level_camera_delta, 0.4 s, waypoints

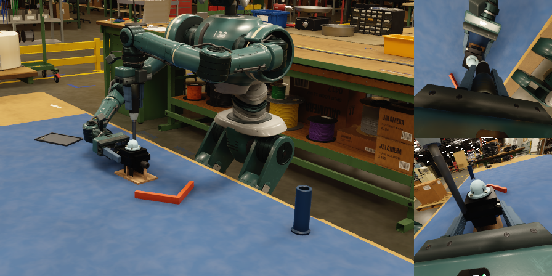R -232 559 1602, 67 14 -73, -73 0 -68, 72. L -215 404 1629, 0 100 1, 66 -1 75, 34. Base. Camera 1377, 1 30 96, 100 -2 0

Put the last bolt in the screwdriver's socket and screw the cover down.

R500500500500500500490 L500478499499500499466 B500500500
